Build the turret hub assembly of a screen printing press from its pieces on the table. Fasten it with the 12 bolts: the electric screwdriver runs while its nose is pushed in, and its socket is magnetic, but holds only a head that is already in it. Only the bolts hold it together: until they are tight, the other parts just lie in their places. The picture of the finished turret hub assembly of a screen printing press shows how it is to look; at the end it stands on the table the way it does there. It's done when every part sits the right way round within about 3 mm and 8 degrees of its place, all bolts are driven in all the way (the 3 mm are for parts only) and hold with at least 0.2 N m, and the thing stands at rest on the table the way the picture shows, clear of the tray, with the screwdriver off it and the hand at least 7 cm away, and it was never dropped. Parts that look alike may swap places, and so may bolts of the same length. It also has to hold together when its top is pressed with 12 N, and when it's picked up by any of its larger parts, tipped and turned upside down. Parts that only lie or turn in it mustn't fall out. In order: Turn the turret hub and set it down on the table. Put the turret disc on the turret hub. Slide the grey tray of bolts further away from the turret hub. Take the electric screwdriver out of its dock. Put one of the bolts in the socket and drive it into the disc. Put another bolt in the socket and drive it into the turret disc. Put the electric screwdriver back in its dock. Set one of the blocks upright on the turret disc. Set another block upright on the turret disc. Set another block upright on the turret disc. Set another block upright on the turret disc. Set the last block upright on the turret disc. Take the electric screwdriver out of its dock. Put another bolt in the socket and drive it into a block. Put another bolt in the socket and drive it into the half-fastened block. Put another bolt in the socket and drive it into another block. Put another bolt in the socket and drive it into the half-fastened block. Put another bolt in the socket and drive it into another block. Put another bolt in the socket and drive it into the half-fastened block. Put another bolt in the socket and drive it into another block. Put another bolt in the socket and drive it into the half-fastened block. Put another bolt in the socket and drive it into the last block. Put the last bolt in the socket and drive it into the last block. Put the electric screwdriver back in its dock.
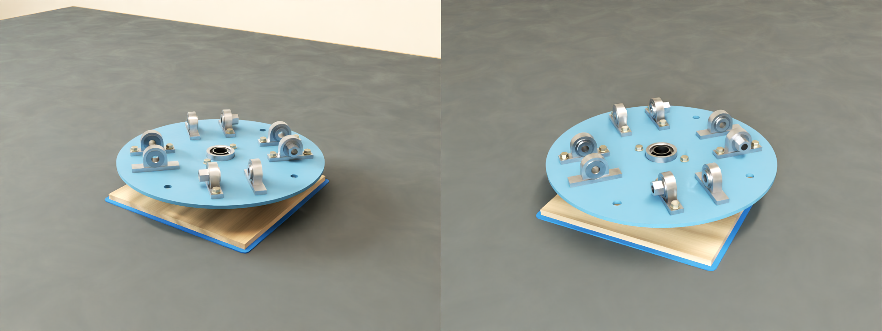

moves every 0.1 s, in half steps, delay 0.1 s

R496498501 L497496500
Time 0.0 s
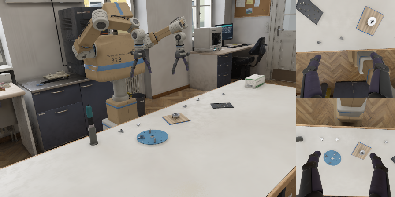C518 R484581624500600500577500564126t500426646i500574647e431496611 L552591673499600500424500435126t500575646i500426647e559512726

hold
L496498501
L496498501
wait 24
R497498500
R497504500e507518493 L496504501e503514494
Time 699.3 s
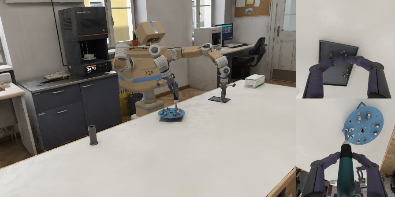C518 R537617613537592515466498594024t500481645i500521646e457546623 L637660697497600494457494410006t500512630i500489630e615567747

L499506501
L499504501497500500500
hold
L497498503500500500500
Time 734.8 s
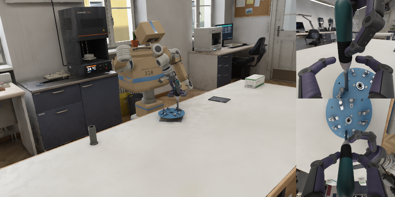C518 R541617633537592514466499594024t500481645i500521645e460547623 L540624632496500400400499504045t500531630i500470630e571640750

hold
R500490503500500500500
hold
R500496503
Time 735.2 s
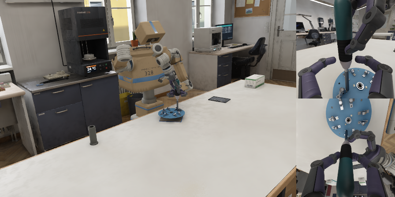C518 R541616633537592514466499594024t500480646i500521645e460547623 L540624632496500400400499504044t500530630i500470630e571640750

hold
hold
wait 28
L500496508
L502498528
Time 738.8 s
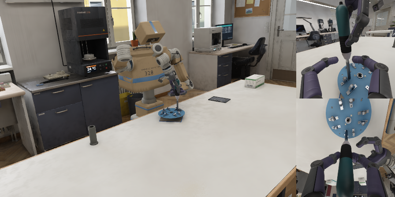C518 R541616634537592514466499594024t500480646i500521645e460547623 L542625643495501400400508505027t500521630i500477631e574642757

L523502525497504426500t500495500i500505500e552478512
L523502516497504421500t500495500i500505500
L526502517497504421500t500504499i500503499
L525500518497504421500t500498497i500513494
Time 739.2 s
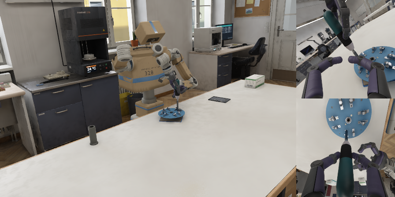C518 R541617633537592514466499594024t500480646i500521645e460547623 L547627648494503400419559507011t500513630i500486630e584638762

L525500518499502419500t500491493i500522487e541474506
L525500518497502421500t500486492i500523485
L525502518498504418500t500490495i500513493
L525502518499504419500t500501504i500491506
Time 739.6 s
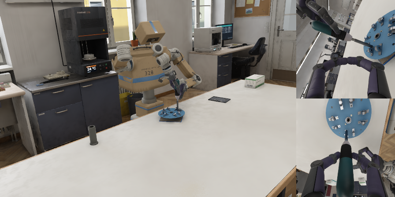C518 R541616634537592514466499594024t500480646i500521645e460547623 L552628652495505400466594507000t500510626i500498625e592634764

L525502518499504419500t500502504
Rt500528486 L529504520500506421500i500491504e539468513
L535504523502508419500
L541506527506510421500
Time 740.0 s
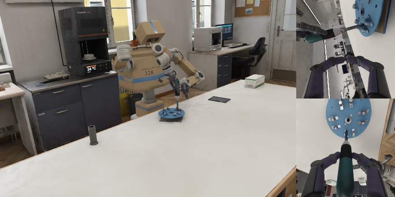C518 R541616634537592514466499594024t500480645i500521645e460547623 L559630656495509401526596507005t500512630i500490630e599628767

L545506531509512421500
L547508530510514423500
L547508530510514423500e543438526
L547508530513516423500
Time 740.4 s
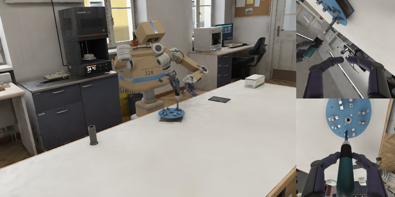C518 R541616634537592514466499594024t500480645i500521645e460547623 L570632662494519402576564508007t500512630i500488630e609618774

L544504527514516430500
L526502517507510458500
L507500507
hold
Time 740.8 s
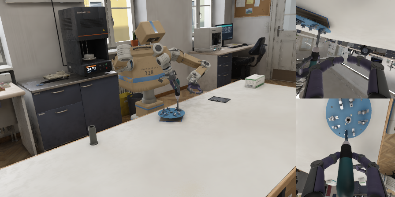C518 R541616634537592514466499594024t500480645i500521645e460547623 L578634667495528404596528503007t500512630i500488630e615607779

L497496500501500501500
hold
hold
hold
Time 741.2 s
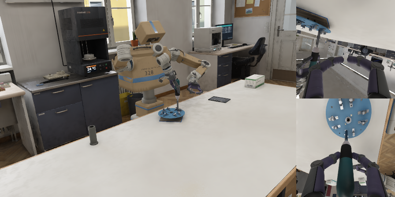C518 R541616634537592514466499594024t500480645i500521645e460547623 L578634667495528404596529503007t500512630i500488630e615607779

hold
L507500507502504487500
L529502520511516459500
L547504530518526437500
L557506535521528429500
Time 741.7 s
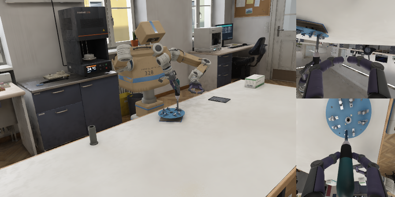C518 R541616634537592514466499594024t500480645i500521645e460547623 L583635670494536407600503494007t500512630i500488630e618599783

L558508536523530430500
L559506538525536430500
L559506538528540433500
L560508535531540439500
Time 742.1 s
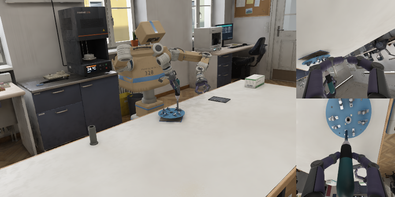C518 R542616634537592514466499594024t500480645i500521645e460547623 L595637677494552415587461470007t500512630i500488630e620590787

L562508535533544442500e508448485
L560508535536546445500
L561508536536548448500
L564510536539554453500
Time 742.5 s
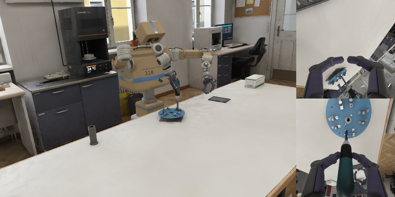C518 R542616634537592514466499594024t500480645i500521645e460547623 L609639685496573432549442435007t500512630i500488631e621580786

L567510537543556458500
L567508537545558461500
L565508535544558468500
L568510535546562473500
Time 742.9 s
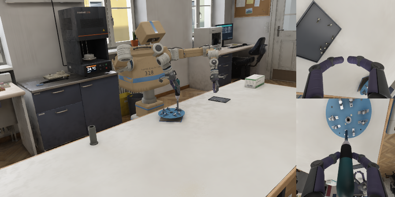C518 R542616634537592514467499594024t500480645i500521645e460547623 L626643695498593463494463407007t500512630i500488631e622570775

L564510534546560479500e481450400
L555508530545556483500e470448391
L550508525542548486500
L540516520533540489500e465490404
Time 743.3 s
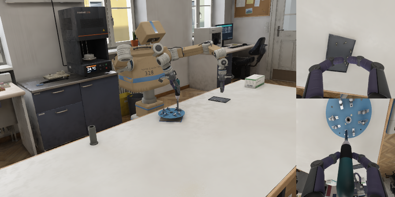C518 R542617634537592514467499594024t500480645i500521645e460547623 L637646701499600491456491410007t500512630i500488631e619563760

L529526514524530491500
L514534509513516493500
L503536503504506496500
L499526501
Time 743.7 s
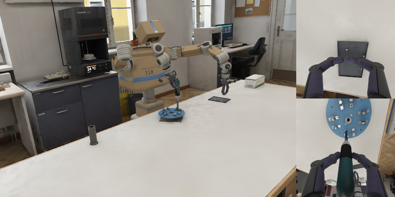C518 R542617634537592514466499594024t500480645i500521645e460546623 L643652704503600506441507420007t500512630i500488631e614563746

L499516501
hold
L496498501
hold
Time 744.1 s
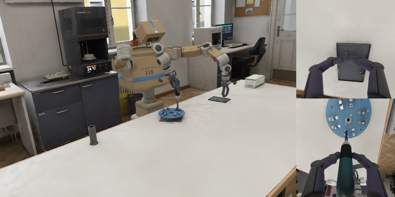C518 R541616634537592514466499594024t500480645i500521645e460546623 L643655704504600506441507420007t500512630i500488631e614565746

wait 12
Ri500460478
L497500503
L494510503500498500500
L494520503500494500500
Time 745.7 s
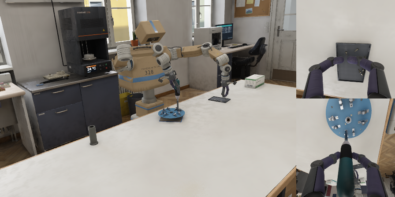C518 R541616634537592514466499594024t500481645i500521646e460546623 L643656704504600506441507420007t500512630i500488631e614565746

L494520503500494500500
L497514503
L497508503
L496506501
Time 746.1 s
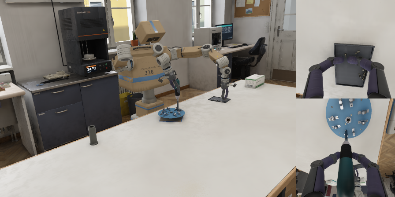C518 R542616634537592514466499594024t500481645i500521646e460546623 L642660704503600506443507418007t500512630i500488631e614568745

L496504501
L497504503
hold
hold
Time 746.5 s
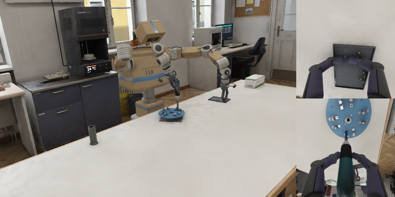C518 R541616634537592514466499594024t500481645i500521646e460546623 L642662704504600506443507418007t500512630i500488631e614569745

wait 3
L497498500500498500500t500501501
hold
L499496501
hold
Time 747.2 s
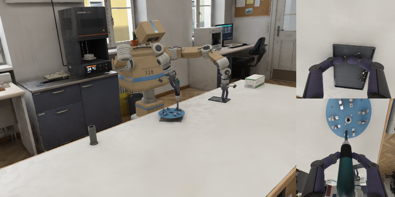C518 R541616634537592514466499594024t500481645i500521646e460546623 L642662704503600506444507417007t500512630i500488631e614570744

hold
Lt500498500i500502500
L497498503t500495500i500505500
hold
Lt500496500i500505500
L496498501t500501500i500501500
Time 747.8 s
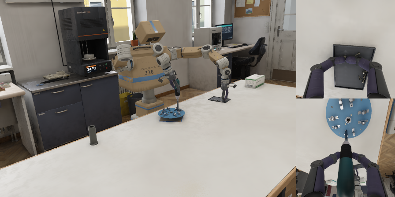C518 R541616634537592514466499594024t500481645i500521646e460546623 L642662704503600506444507417000t500508630i500492631e614570744

Lt500499499i500504498
Lt500498498i500505497
hold
hold
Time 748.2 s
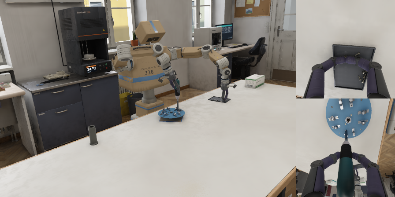C518 R541616634537592514466499594024t500481645i500521646e460546623 L642662704503600506444507417000t500507629i500493630e614570744

L497496503
L497492503
L497490503
L496488501
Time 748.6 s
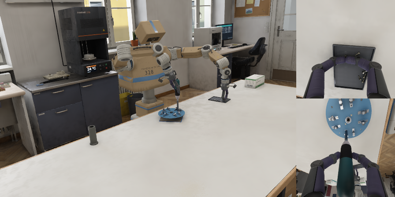C518 R542616634537592514466499594024t500481645i500521646e460546623 L642662704503600506444507417000t500507629i500494630e614570744

L497484503
L497480503
L497484503
hold
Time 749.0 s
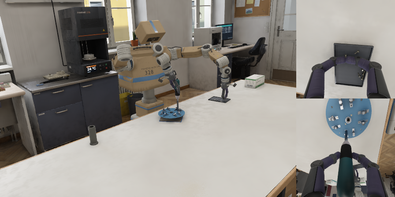C518 R541616634537592514466499594024t500481645i500521646e460546623 L642659704503600506444507417000t500507629i500494630e614568745

hold
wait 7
L497496503
R499494501 L497490503
R499490501 L496484501499496501500
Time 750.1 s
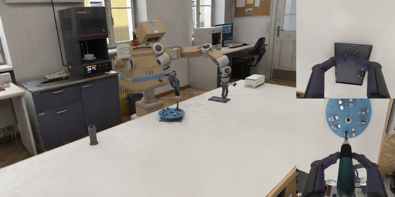C518 R541616634537592514466499594024t500481645i500521646e460546623 L642658704503600506444507417000t500507629i500494630e614567745

R497482500 L492478500496490501500
R497474500 L487474498494482503500
R500464503 L480476494491468505500
R504456507 L475480488487456507500
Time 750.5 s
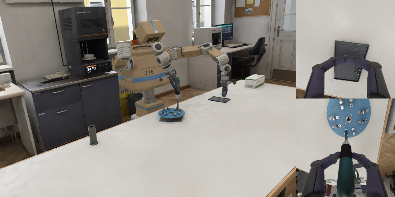C518 R542614633537592514467499594024t500481645i500521646e460545623 L641655704502600504450504413000t500507629i500494630e615565747

R511454512 L469486485484448506500
R520454519 L467490485483442508500
R531460528 L465490483483438511500
R540466534 L465490483481438512500
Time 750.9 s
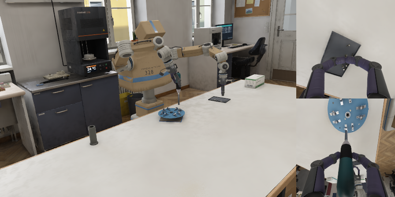C518 R544605636537592514466499594024t500481645i500521646e463540627 L636652700498600492486492401000t500507629i500494630e618566755

R544476538 L465492486482440513500
R547482541 L465492486482440516500t500497498
R547484541 L465492486484440521500
R542484540 L467492485484440523500
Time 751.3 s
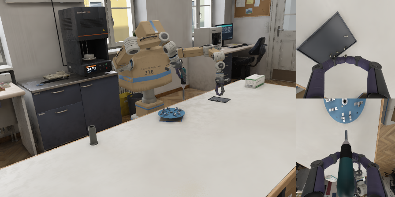C518 R554600644536592514466499594024t500481645i500521646e473537633 L629650696495597478533480408000t500507629i500494630e621570764

R534486534 L465490483485442525500
R526488528 L462490483483442526500
R518490519 L464492484485444528500e503516527
R511490515 L464492484486444529500
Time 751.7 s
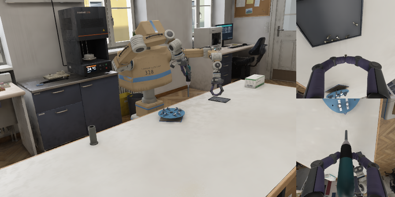C518 R563598651536592514466499594024t500481645i500521646e481536640 L622649692491592463572480434000t500507629i500494630e622575771

R504492507 L465492483487446531500
R500496506 L465494483489444535500
L465494483489446538500
L465492483487450539500
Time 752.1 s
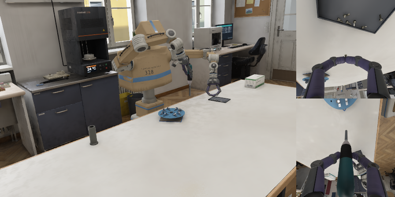C518 R565597653537592514466499594024t500481645i500521646e483535642 L614648689488586450596496471000t500507629i500494630e622579776

L465492483487450539500
L467494485489450541500
L465494483488452543500
R497496500 L469492485490460539500
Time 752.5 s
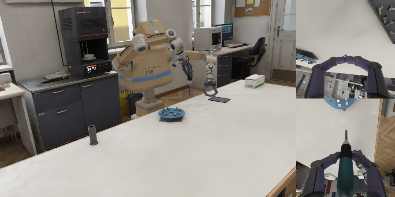C518 R565597653537592514466499594024t500481645i500521646e483536642 L606647684485576437595528512000t500507629i500494630e621586782

L482494492493474525500
R496496501499500501500
L497498500
hold
